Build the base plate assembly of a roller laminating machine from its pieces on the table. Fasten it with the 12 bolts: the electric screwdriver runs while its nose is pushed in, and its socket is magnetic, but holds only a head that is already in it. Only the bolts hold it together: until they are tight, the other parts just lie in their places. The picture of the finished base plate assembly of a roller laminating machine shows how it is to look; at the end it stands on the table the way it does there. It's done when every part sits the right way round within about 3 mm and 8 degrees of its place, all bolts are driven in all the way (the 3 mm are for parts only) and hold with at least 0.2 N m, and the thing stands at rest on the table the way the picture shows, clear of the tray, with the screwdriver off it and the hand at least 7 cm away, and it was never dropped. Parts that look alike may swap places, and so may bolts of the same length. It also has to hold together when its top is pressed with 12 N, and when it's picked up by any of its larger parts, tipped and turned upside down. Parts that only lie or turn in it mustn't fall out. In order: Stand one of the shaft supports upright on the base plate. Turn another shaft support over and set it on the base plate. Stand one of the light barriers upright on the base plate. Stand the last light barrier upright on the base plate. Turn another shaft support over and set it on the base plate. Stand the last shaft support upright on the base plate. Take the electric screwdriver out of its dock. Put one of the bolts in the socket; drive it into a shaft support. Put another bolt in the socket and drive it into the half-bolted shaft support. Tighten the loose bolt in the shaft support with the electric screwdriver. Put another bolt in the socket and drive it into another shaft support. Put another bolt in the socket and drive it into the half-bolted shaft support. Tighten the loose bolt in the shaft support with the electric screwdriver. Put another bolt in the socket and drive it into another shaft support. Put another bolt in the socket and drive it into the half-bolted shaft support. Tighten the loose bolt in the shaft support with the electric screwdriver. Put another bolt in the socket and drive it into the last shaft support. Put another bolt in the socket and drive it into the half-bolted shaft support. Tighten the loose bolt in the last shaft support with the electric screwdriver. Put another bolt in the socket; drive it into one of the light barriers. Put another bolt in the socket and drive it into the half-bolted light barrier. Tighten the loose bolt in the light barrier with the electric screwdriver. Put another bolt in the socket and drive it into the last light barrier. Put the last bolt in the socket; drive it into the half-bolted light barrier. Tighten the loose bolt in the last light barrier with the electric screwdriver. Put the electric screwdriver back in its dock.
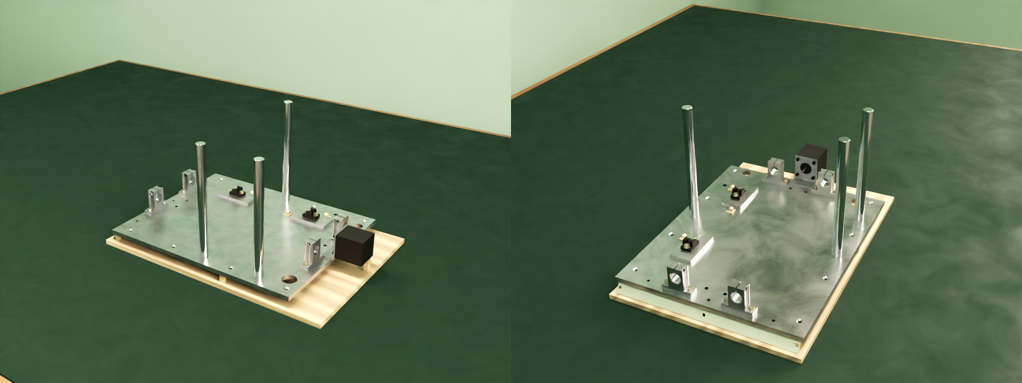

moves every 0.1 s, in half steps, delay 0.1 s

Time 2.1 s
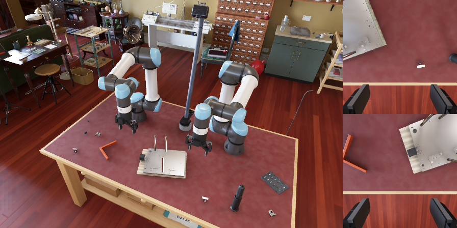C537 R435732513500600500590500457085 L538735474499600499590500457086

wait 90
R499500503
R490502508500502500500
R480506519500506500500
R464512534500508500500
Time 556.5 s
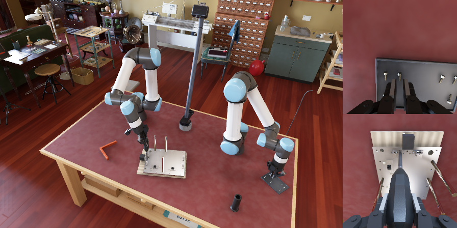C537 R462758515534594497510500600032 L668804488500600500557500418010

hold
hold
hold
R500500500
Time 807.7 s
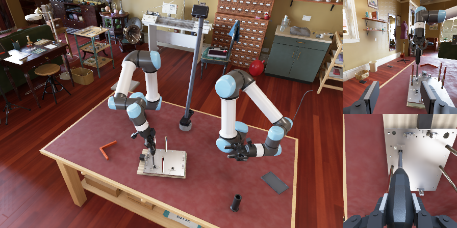C537 R473755503534594496510500600032 L583743482400500492492500600062

R500502500
R500504500
R500506500
hold
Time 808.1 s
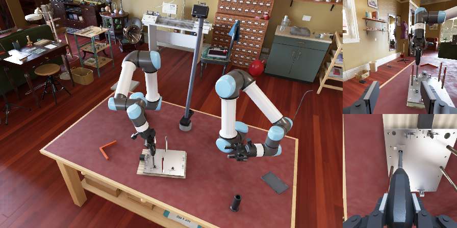C537 R474756503534594496510500600032 L583743482400500492492500600062

hold
hold
hold
hold
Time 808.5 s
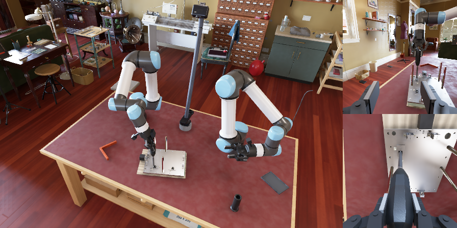C537 R474757503534594496510500600032 L583743482400500492492500600062

hold
hold
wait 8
R500500500
R500502500
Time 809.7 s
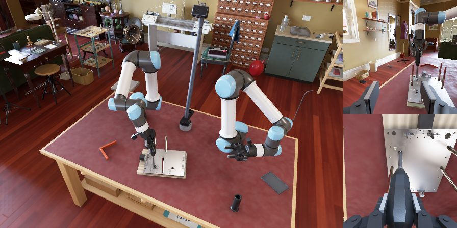C537 R474757503534594496510500600032 L583743482400500492492500600062

R500504500
R499504498
R499504498
R499502496
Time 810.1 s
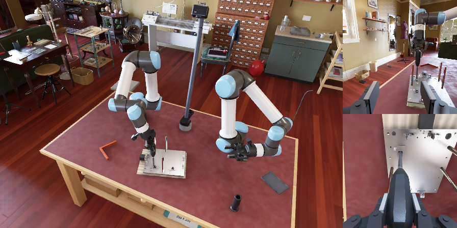C537 R474758503534594496510500600032 L583743482400500492492500600062

hold
R501500502
R500500506
R500500506
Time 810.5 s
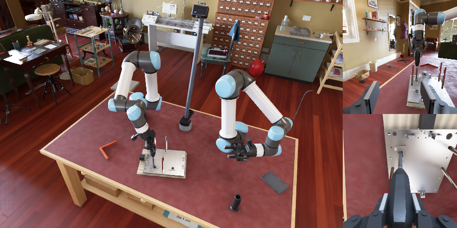C537 R473758503534594496510500600032 L583743482400500492492500600062

hold
R500500500
R499502498
hold
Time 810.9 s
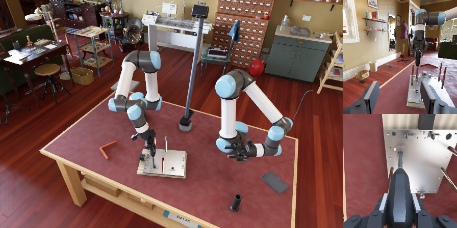C537 R473758503534594496510501600032 L583743482400500492492500600062

hold
hold
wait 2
R500506500
R502508499
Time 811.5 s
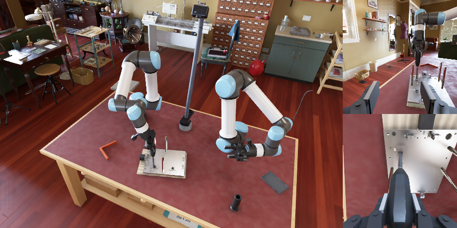C537 R473758503534594496510500600032 L583743482400500492492500600062

hold
R500504500
hold
hold
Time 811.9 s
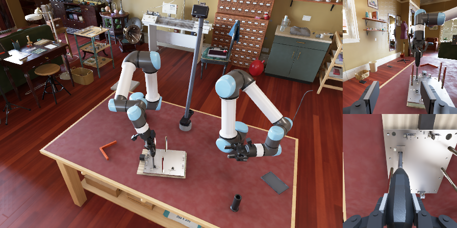C537 R473759503534594496510500600032 L583743482400500492492500600062

R500506500
R500508500
R500510500
hold
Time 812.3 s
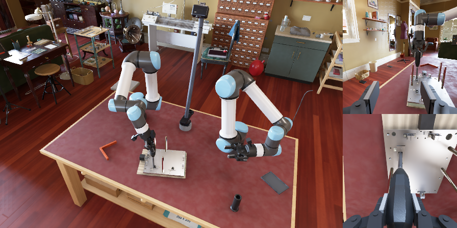C537 R473759503534594496510500600032 L583743482400500492492500600062

R500508500
R500510500
hold
hold
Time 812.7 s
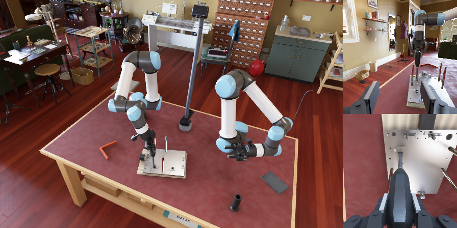C537 R473759503534594497510500600032 L583743482400500492492500600062

R500510500
hold
R500510500
hold
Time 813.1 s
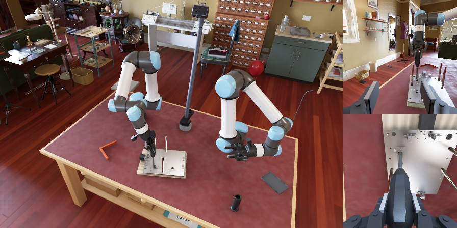C537 R473760503534594497510500600032 L583743482400500492492500600062

hold
R501512502
hold
hold
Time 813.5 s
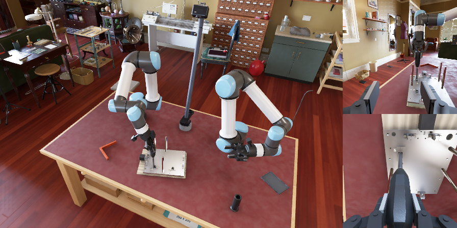C537 R473760503534594496510500600032 L583743482400500492492500600062

R502510499
hold
R500510500
hold
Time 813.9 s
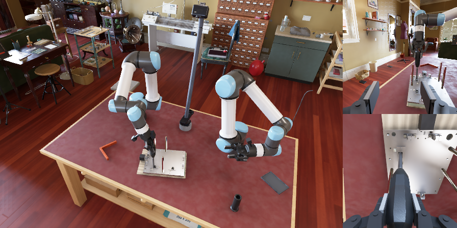C537 R473760503534594497510500600032 L583743482400500492492500600062

R500512500
hold
hold
hold
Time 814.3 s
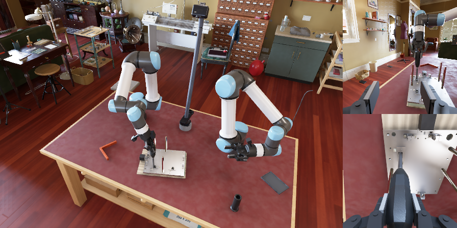C537 R473760503534594497510500600032 L583743482400500492492500600062

hold
hold
hold
hold
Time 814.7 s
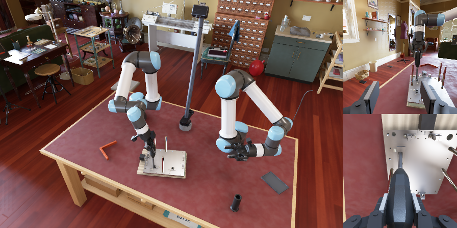C537 R473760503534594497510500600032 L583743482400500492492500600062

hold
hold
hold
hold
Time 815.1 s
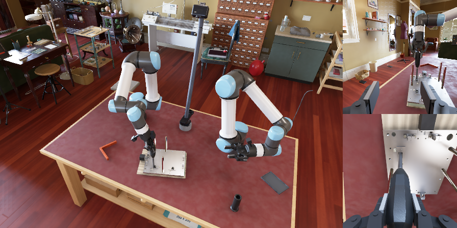C537 R473760503534594497510500600032 L583743482400500492492500600062

R500512500
hold
hold
hold
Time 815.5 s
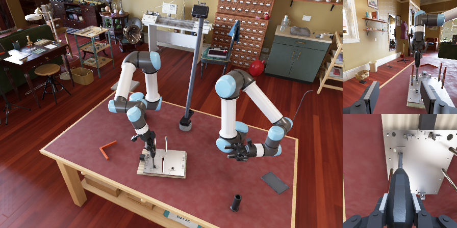C537 R473760503534594497510500600032 L583743482400500492492500600062

hold
hold
hold
hold
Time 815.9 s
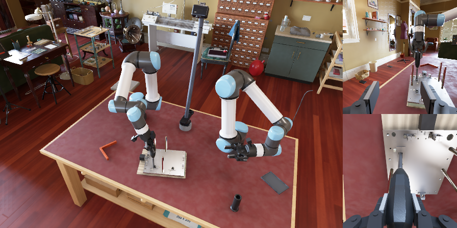C537 R473760503534594497510500600032 L583743482400500492492500600062

hold
hold
hold
hold
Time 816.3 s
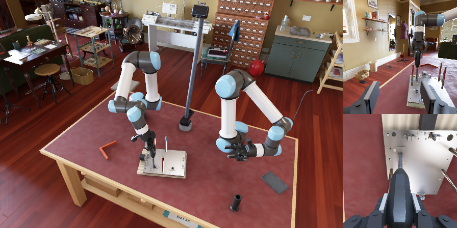C537 R473760503534594497509500600032 L583743482400500492492500600062

hold
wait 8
R500506500
R500500500
R500494500
